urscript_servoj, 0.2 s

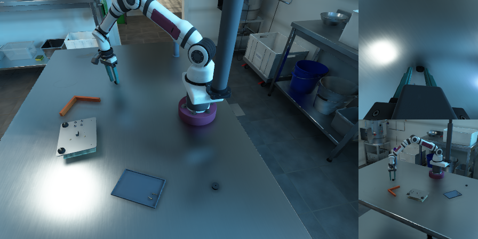R joints 39 55 77 -18 56 80, 372 -319 26, -3 -4 -100, -74 67 0, 32. Camera 218 646 588, -15 -72 -68, -98 20 0
servoj([0.6851, 0.9678, 1.3437, -0.3216, 0.9720, 1.4049])
rq_move(153)

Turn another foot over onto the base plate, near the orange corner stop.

servoj([0.5976, 0.9955, 1.3165, -0.5557, 1.0280, 1.6169])
